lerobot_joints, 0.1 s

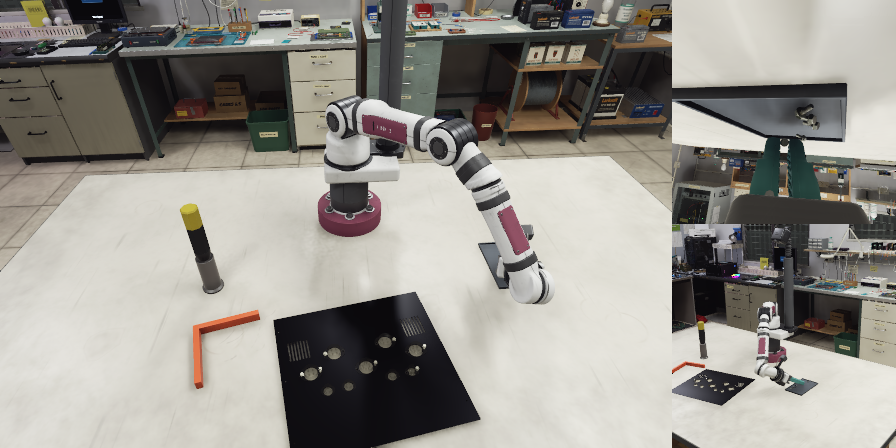R joints -36 75 64 10 107 -2, 209 360 28, -82 26 -50, -30 -95 -1, 6. Camera 883 -28 675, -78 -1 -62, 2 100 -3
{"j1.pos": -35.9, "j2.pos": 74.7, "j3.pos": 63.8, "j4.pos": 10.0, "j5.pos": 106.5, "j6.pos": -2.0, "grip.pos": 8}

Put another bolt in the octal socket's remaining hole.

{"j1.pos": -32.1, "j2.pos": 68.7, "j3.pos": 70.6, "j4.pos": 8.9, "j5.pos": 104.3, "j6.pos": -11.5, "grip.pos": 0}
